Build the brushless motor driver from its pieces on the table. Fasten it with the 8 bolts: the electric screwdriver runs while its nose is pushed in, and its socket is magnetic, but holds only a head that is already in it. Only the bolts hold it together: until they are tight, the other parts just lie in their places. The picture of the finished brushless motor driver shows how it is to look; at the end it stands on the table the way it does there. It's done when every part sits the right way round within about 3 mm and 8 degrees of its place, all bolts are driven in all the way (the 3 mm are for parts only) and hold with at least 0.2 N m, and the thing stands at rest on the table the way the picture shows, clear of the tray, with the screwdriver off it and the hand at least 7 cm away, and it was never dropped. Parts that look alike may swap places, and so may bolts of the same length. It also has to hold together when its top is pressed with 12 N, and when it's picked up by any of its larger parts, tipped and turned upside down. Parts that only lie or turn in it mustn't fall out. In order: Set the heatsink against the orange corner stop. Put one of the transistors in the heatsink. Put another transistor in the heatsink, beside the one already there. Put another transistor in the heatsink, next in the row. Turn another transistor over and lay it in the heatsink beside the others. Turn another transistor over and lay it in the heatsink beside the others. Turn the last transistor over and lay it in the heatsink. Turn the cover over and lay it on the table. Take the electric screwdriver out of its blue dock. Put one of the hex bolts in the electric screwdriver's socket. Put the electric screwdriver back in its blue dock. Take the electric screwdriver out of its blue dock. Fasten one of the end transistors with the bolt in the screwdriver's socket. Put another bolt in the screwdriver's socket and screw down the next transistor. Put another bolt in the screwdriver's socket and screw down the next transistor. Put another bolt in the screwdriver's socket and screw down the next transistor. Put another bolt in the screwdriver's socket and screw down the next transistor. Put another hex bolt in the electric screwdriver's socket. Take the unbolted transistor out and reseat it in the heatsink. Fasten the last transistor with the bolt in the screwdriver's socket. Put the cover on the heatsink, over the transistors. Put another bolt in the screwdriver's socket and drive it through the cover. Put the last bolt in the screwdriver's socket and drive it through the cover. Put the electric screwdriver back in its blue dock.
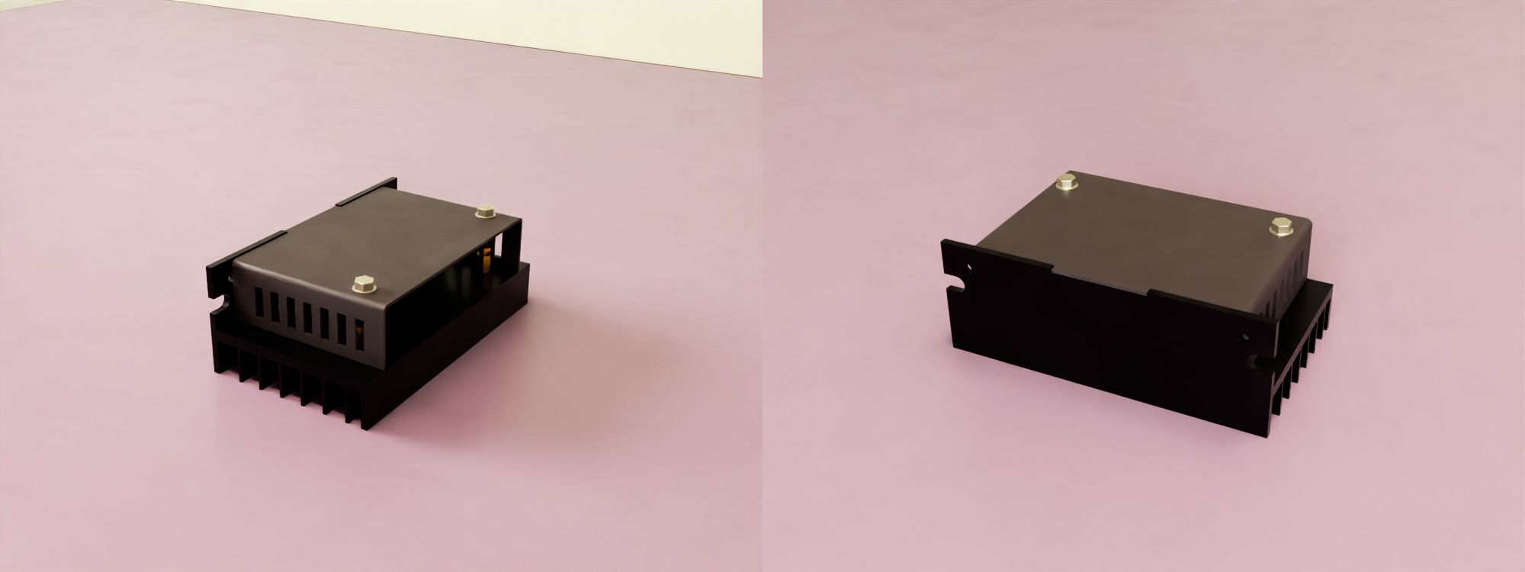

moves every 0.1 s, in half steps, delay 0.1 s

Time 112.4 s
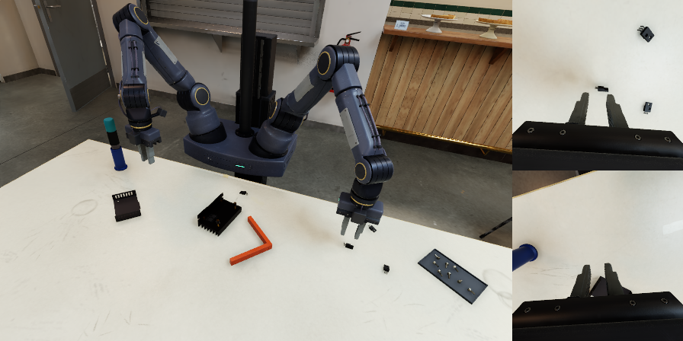C535 R416640455500600500587500451022e398541520 L580653391500600500594500466028e561548451

hold
hold
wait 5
L501498502500500500472
L503502503
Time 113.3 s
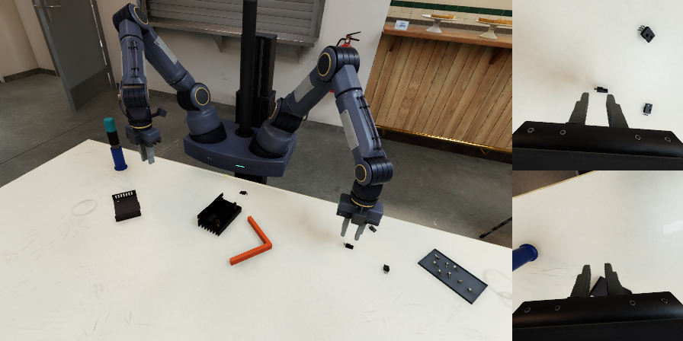C535 R416640455500600500587500451022e398541520 L580654391500600500594500466028e561548451

L504506507
L510514512
L513520515
L515526517
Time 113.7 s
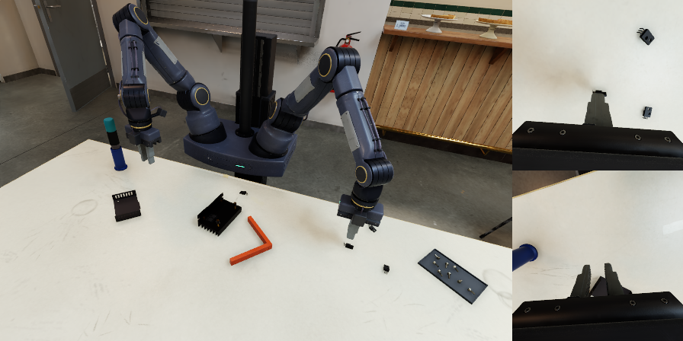C535 R416640455500600500587500451022e398541520 L581656392500600500594500466000e562548451

L512528513
L507524509
L501518502
L496510495
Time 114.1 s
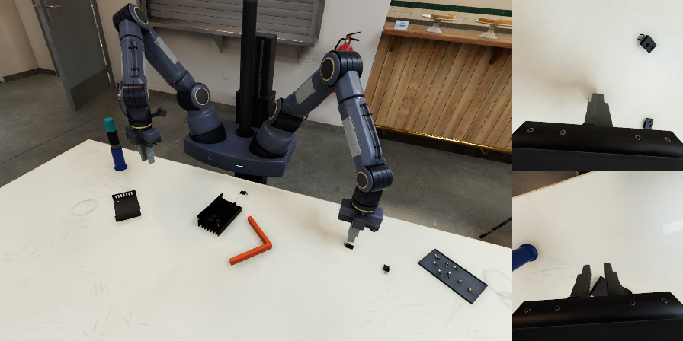C535 R416640455500600500587500451022e398541520 L583662394500600500594500466000e563550449

L495504491
L495498491
L494496493
L494490493
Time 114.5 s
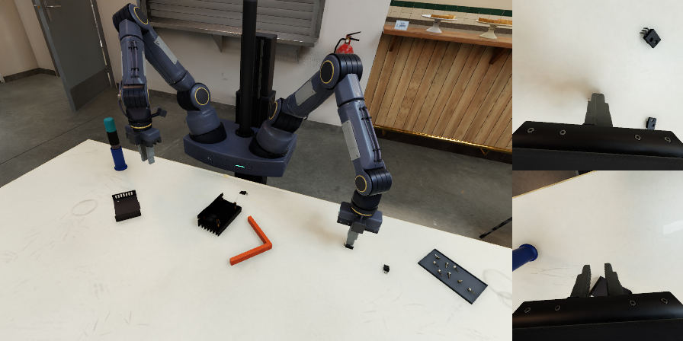C535 R416640455500600500587500451022e398541520 L582663392500600500594500466000e563552448

L494484493500500500528
L493472490
L488462487
L488462487
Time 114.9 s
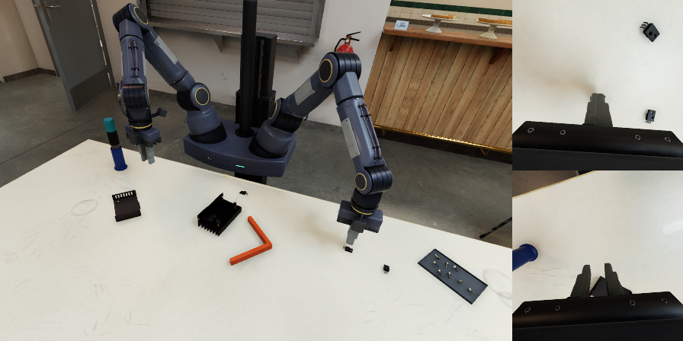C535 R416640455500600500587500451022e398541520 L581660390500600500594500466000e562551448

L489472491
L494486493
L498494499
hold
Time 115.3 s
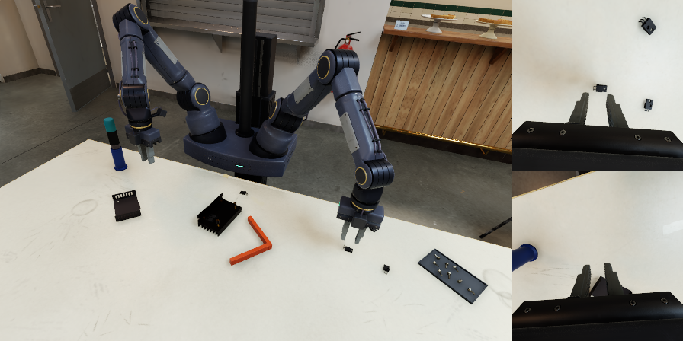C535 R416640455500600500587500451022e398541520 L579654388500600500594500466028e561550449

hold
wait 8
L500502500
L500512500
L501524502
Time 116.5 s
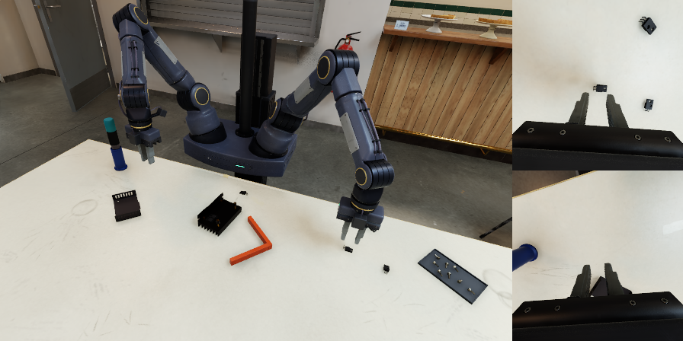C535 R416640455500600500587500451022e398541520 L579655388500600500594500466028e561550449

L499536502
L499538502
L499530502
L501514502498502501500
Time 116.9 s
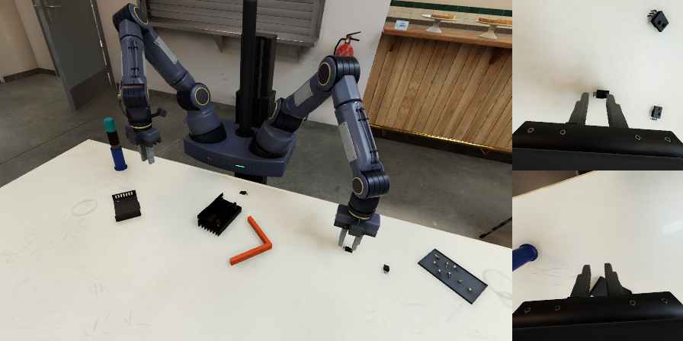C535 R416640455500600500587500451022e398541520 L579662388500600500594500466028e561553446

hold
hold
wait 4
L501502502
L501506502
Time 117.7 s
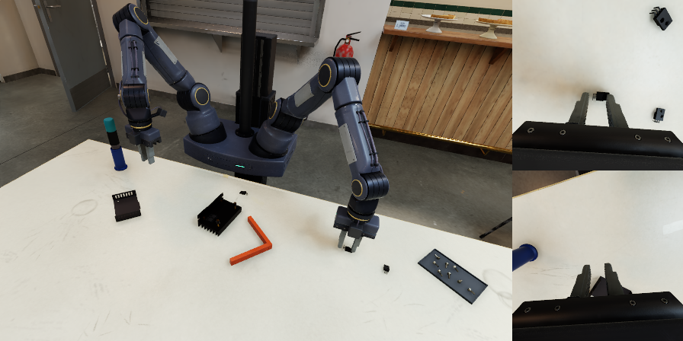C535 R416640455500600500587500451022e398541520 L579663388500600500594500465028e562554445

L500508500
L500506500
hold
L501498502
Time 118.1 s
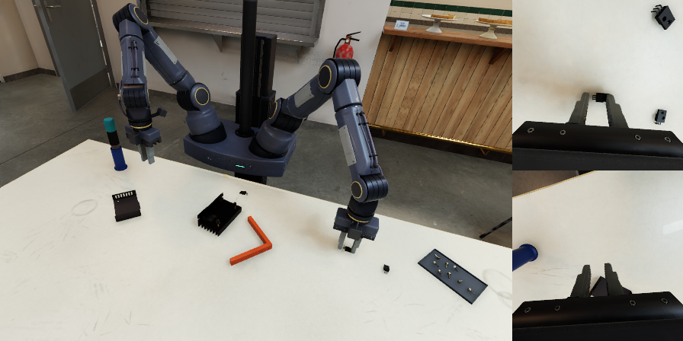C535 R416640455500600500587500451022e398541520 L579665388500600500594500465028e562554444

hold
hold
hold
hold
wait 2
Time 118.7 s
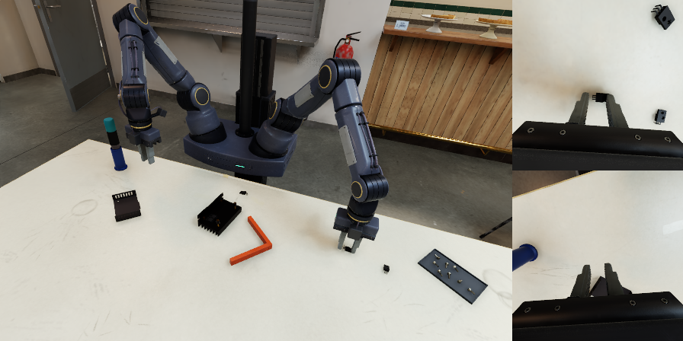C535 R416640455500600500587500451022e398541520 L579665388500600500594500465028e562554445

hold
L501498502500500500496
hold
hold
L498498501499500498496
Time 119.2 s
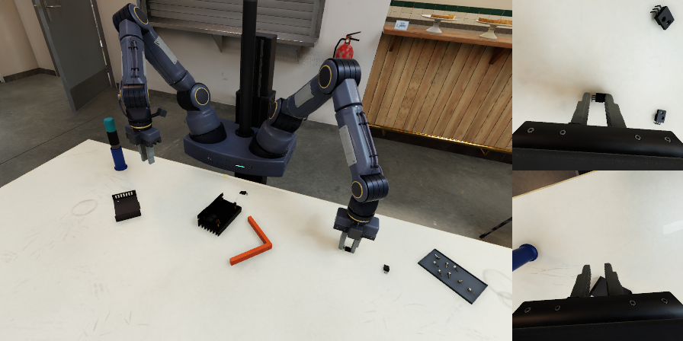C535 R416640455500600500587500451022e398541520 L579665388500600500594500465024e562554445

hold
L499498502500500500496
hold
L501500502500500500496
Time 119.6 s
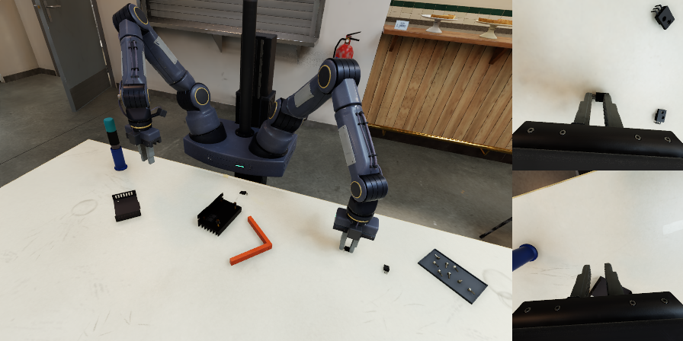C535 R416640455500600500587500451022e398541520 L579665388500600500594500465018e562554445

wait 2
L501494502
L501486502
L501472502
L501458502
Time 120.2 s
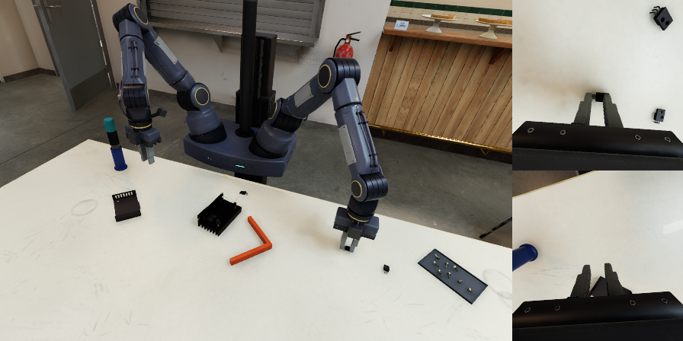C535 R416640455500600500587500451022e398541520 L579664388500600500594500465018e562554445

L500454500
L500464500
L499478502
L499488502
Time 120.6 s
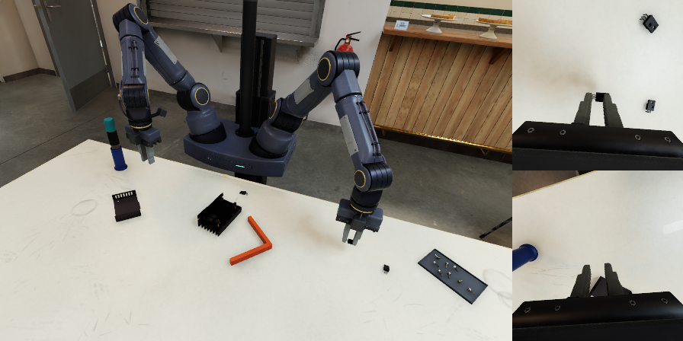C535 R416640455500600500587500451022e398541520 L579656388500600500594500465018e561550448

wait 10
L501498502
hold
hold
hold
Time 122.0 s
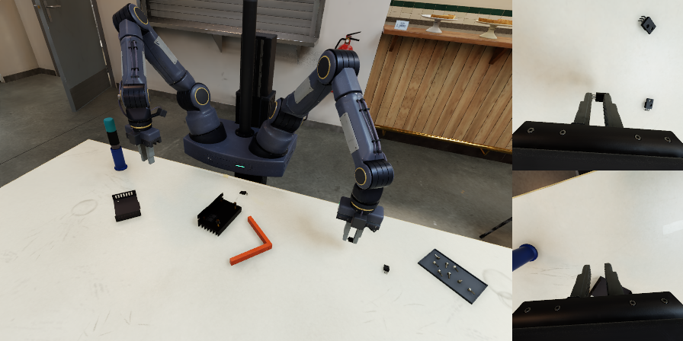C535 R416640455500600500587500451022e398541520 L579654388500600500594500465018e561550449

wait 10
L501496502
L501488502
L497476503500502500500
L485468506500514500500
L470468511500528500500
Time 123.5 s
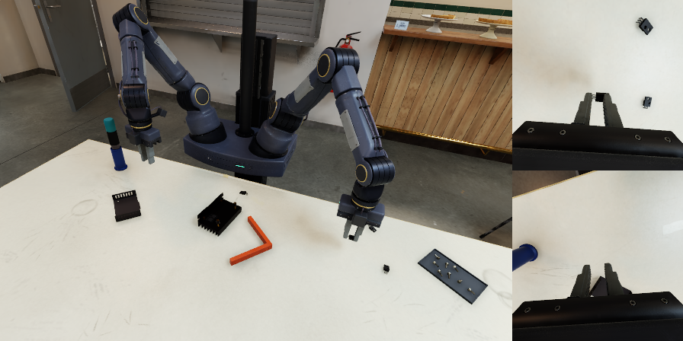C535 R416640455500600500587500451022e398541520 L579651388500600500593500464018e561549450

L450480516500546500500
L439492519500562500500
L429498520500570500500
L427498521500570500500
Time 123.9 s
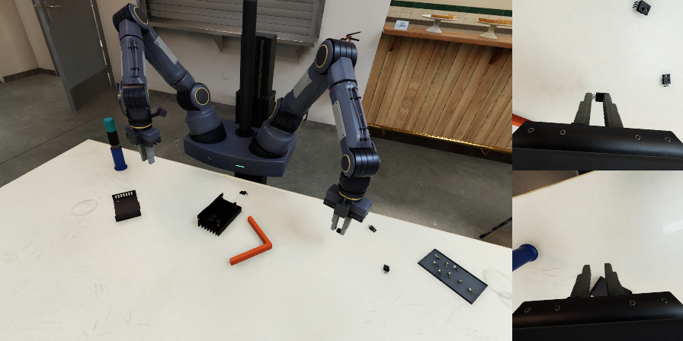C535 R416640455500600500587500451022e398541520 L568648391500600500574500433018e560545455

L427498521500568500500
L429498522500568500500
L431498521500568500500
L431498521500568500500
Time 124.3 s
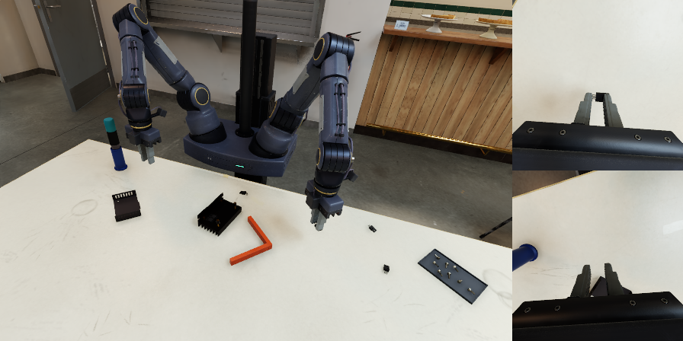C535 R416640455500600500587500451022e398541520 L555648395500600500538500408018e558542457

L429500520500568500500
L429502520500568500500
L429500520500568500500
L427498521500570500500
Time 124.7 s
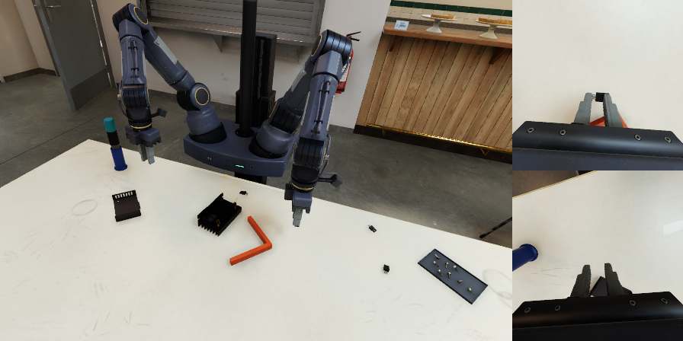C535 R416640455500600500587500451022e398541520 L538649399501600500483500401018e557541458

L429498522500570500500
L431500521500570500500
L431500521500568500500
L429498520500568500500
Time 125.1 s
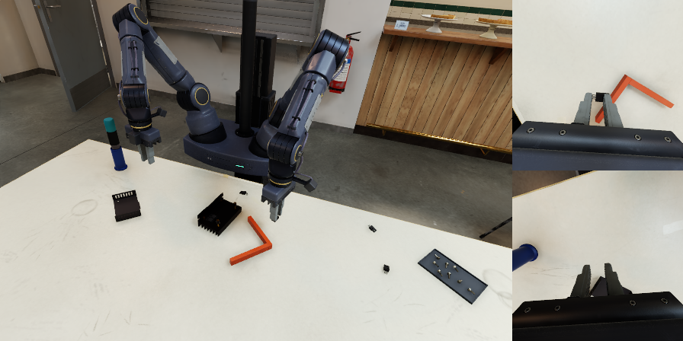C535 R416640455500600500587500451022e398541520 L525648402501600499442500418018e555541457

L429498520500570500500
L429498520500568500500
L427498521500570500500
L429496522500568500500
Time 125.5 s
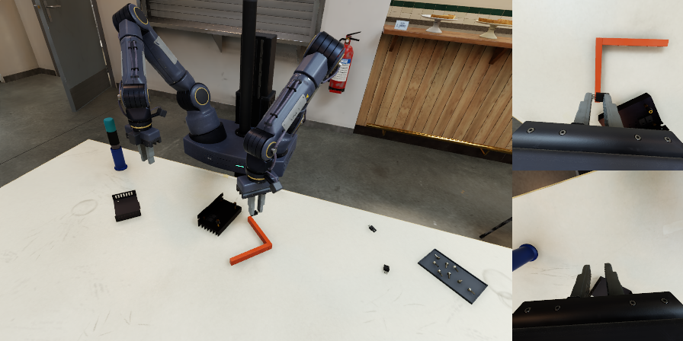C535 R416640455500600500587500451022e398541520 L508648407501600499407500462018e551543454

L429498522502568499500
L429498522502568499500
L429498520500568500500
L433498519500566500500
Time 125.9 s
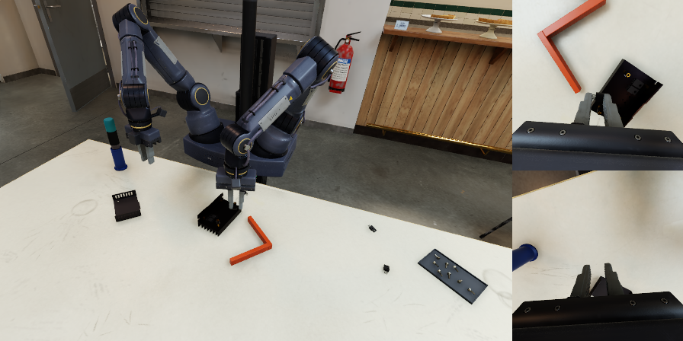C535 R416640455500600500587500451022e398541520 L493648411501600500401501511018e546545450

L440506517500562500500
L454518513500550500500
L473532508500528500500
L487540506
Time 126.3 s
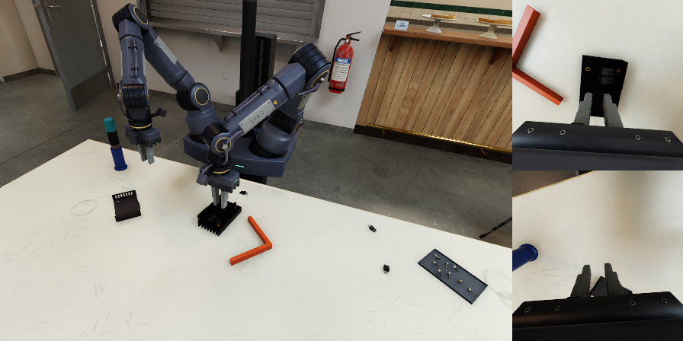C535 R416640455500600500587500451022e398541520 L482651414501600499413502549018e540549445

L497534503
L499524502
hold
L502502501
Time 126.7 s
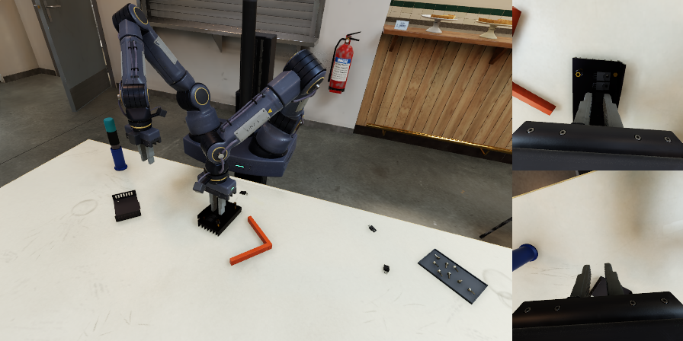C535 R416640455500600500587500451022e398541520 L481657414501600499414502550018e537552442

hold
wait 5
L500500500
L500504500
L500506500500502500500
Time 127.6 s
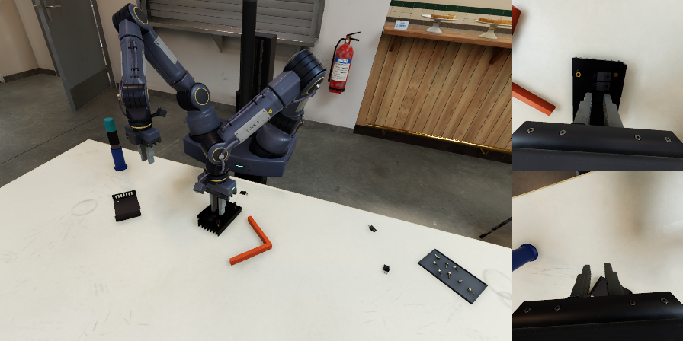C535 R416640455500600500587500451022e398541520 L481657414501600499414502550018e537552442

L501508502
L501506502
L501508502
L501506502
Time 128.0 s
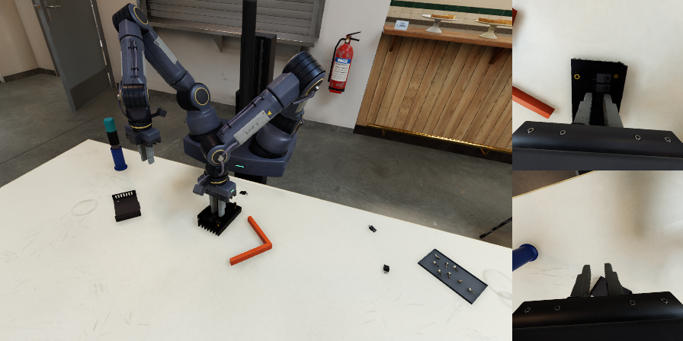C535 R416640455500600500587500451022e398541520 L481659414501600499414502551018e537553441

L501498502
hold
hold
hold
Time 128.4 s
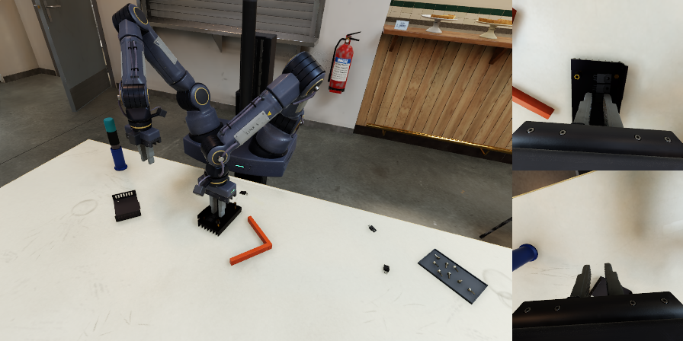C535 R416640455500600500587500451022e398541520 L481659414501600499414502551018e537553441

hold
hold
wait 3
L500500500
L500502500
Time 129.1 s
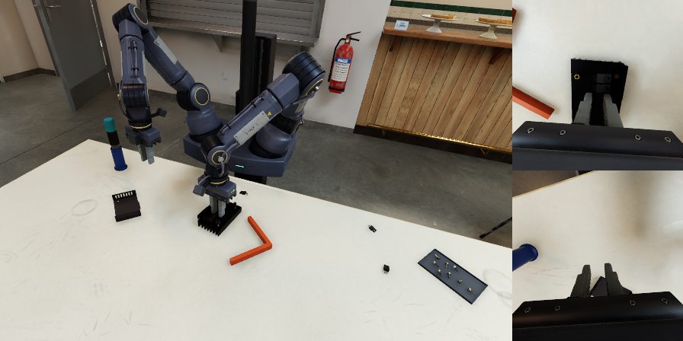C535 R416640455500600500587500451022e398541520 L481659414502600499414502551018e537553441

L501504502
hold
hold
hold
hold
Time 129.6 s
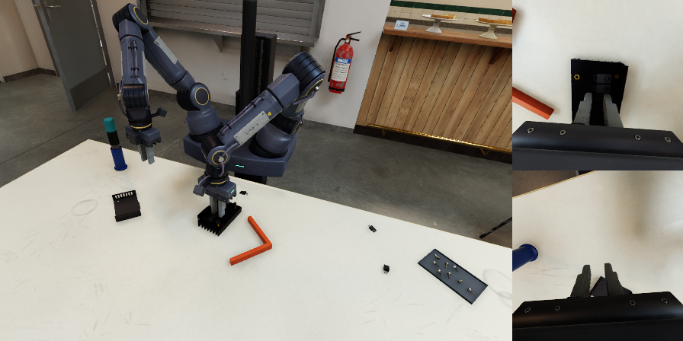C535 R416640455500600500587500451022e398541520 L481660414501600499414501551018e537553441

hold
hold
hold
hold
hold
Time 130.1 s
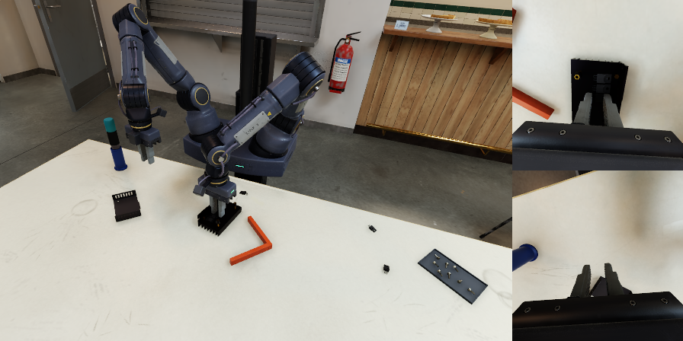C535 R416640455500600500587500451022e398541520 L481660414501600499414502551018e537553441

hold
hold
hold
hold
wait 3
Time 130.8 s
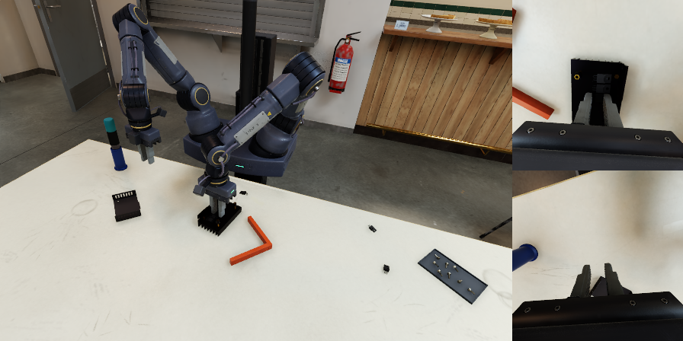C535 R416640455500600500587500451022e398541520 L481660414501600499414502551018e537553441

hold
hold
hold
hold
hold
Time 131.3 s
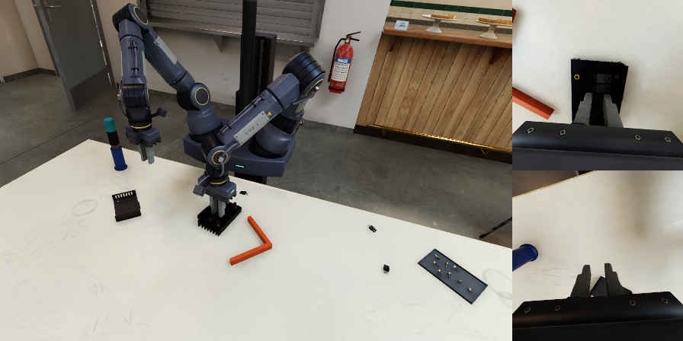C535 R416640455500600500587500451022e398541520 L481660414501600499414502551018e537553441

hold
hold
hold
hold
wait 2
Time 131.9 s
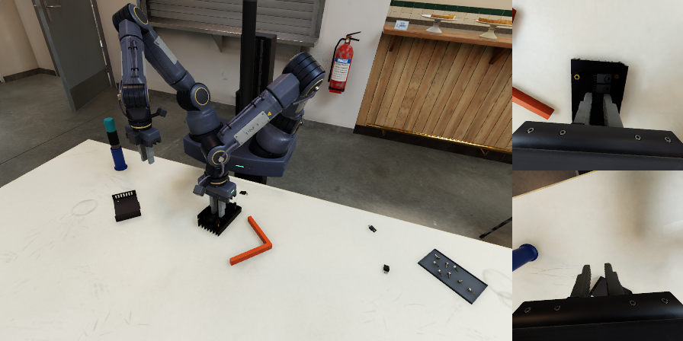C535 R416640455500600500587500451022e398541520 L481660414501600499414502551018e537553441

hold
hold
hold
hold
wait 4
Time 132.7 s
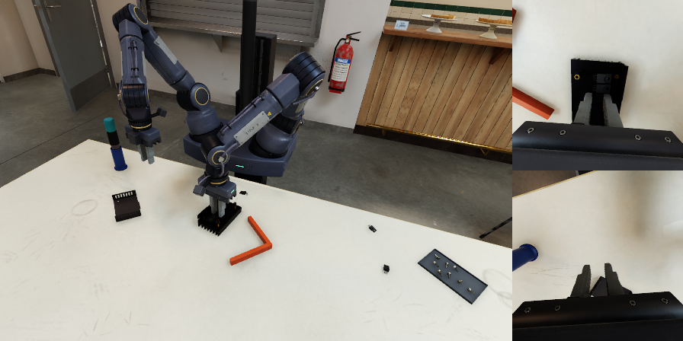C535 R416640455500600500587500451022e398541520 L481660414501600499414502551018e537553441

hold
hold
hold
hold
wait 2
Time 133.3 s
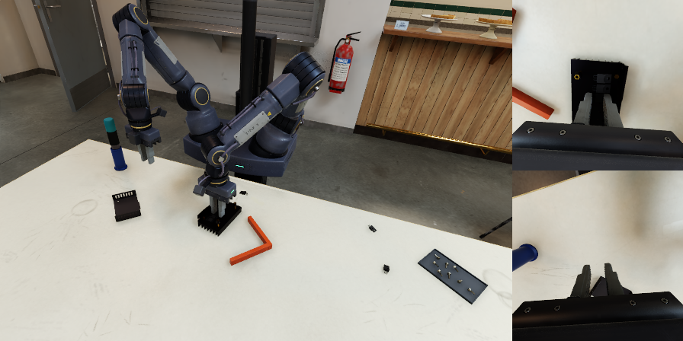C535 R416640455500600500587500451022e398541520 L481660414501600499414502551018e537553441

hold
hold
hold
hold
hold
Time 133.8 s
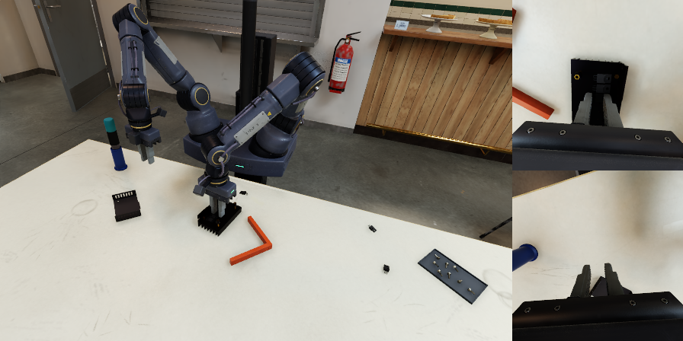C535 R416640455500600500587500451022e398541520 L481660414501600499414502551018e537553441

hold
hold
hold
hold
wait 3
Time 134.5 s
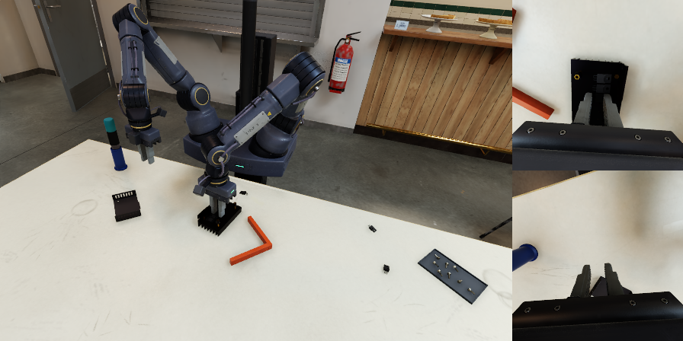C535 R416640455500600500587500451022e398541520 L481660414501600499414502551018e537553441

hold
hold
hold
hold
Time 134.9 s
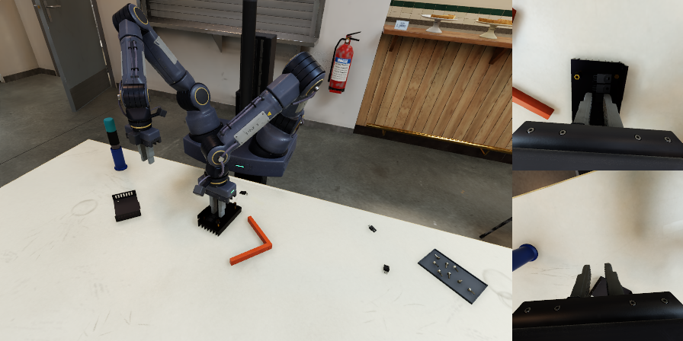C535 R416640455500600500587500451022e398541520 L481660414501600499414502551018e537553441

hold
hold
hold
hold
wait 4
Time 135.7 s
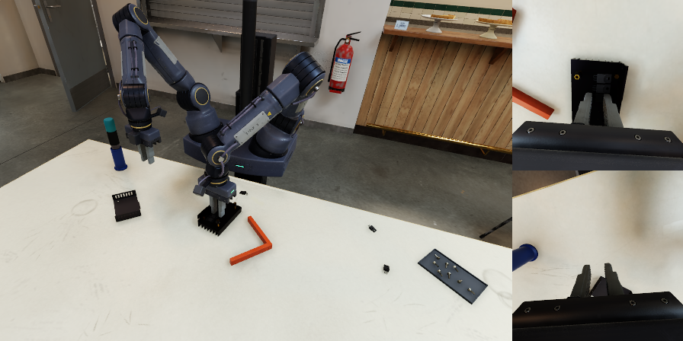C535 R416640455500600500587500451022e398541520 L481660414501600499414502551018e537553441

hold
L501504502500500500515
L501504502500500500504
R502498501499504498506
R504498499499510496500 L501498502
R510496497497522490500 L501490502
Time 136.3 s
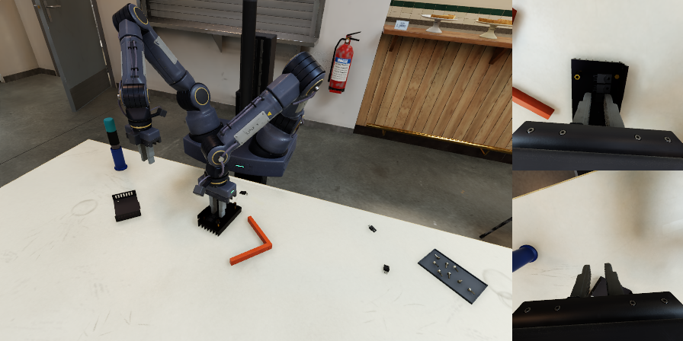C535 R416640455501600500587499451022e398541520 L481659414501600499414502551020e537553441

R515494494496538485500 L501472502
R519490493496552480500 L504456505498496501500
R520490490499558475500 L505452511498490501500
R520490488501558473500 L510462520500478500500
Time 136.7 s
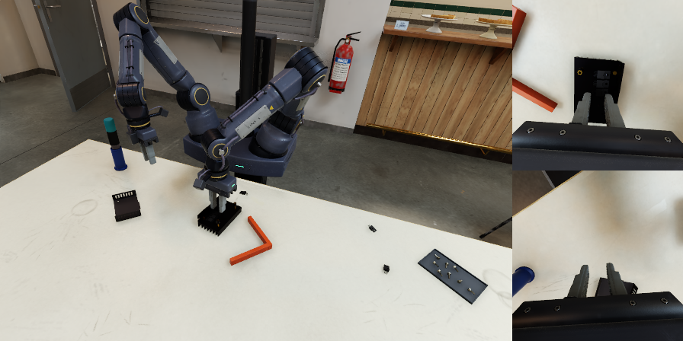C535 R418639454510599497571490430028e398540522 L481655415501600499413501550022e538551443

R520490488503560472500 L517476532500458500500
R522490490506560471500 L524490541500440500505
R522490490508558471500 L526500547500434500500
R522490490510556470500 L526502549501434502500
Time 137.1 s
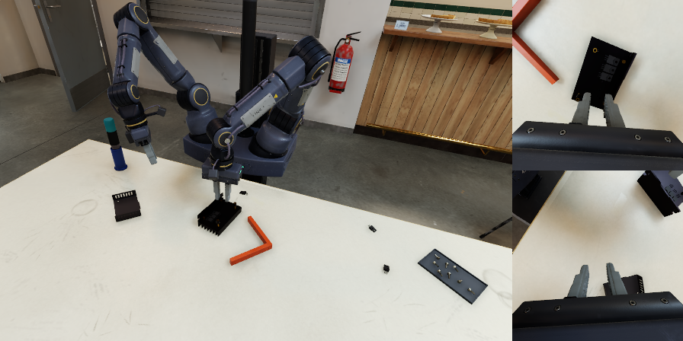C535 R423637451527596491533482407028e397540523 L484649420501600499403501524022e541545449

R522488490512556470500 L529502550501434502497
R524486489516554468500 L528502548500432500500
R522486490518552468500 L525502545500434500500
R522486490520552467500 L525502545500434500500
